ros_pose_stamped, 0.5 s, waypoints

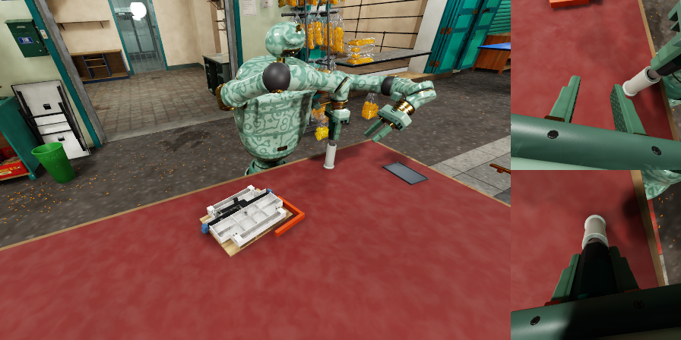R 378 124 160, 0 0 -100, -99 17 0, 33. L 521 178 201, -18 -70 -69, -97 25 0, 39. Base. Camera 1079 -533 598, -77 32 -55, 41 91 -5
right_pose: {position: {x: 0.3777, y: 0.1241, z: 0.1602}, orientation: {x: 0.645, y: -0.765, z: -0.002, w: 0.000}}
right_gripper: {position: 0.0333}
left_pose: {position: {x: 0.5211, y: 0.1779, z: 0.2012}, orientation: {x: 0.562, y: -0.728, z: 0.241, w: 0.311}}
left_gripper: {position: 0.0392}
base: {forward: 0.0000, left: 0.0000, turn_left: 0.000}

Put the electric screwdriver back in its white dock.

right_pose: {position: {x: 0.3775, y: 0.1240, z: 0.1531}, orientation: {x: 0.645, y: -0.765, z: -0.002, w: -0.001}}
right_gripper: {position: 0.0000}
left_pose: {position: {x: 0.5210, y: 0.1779, z: 0.2012}, orientation: {x: 0.562, y: -0.727, z: 0.241, w: 0.312}}
base: {forward: 0.0000, left: 0.0001, turn_left: 0.000}
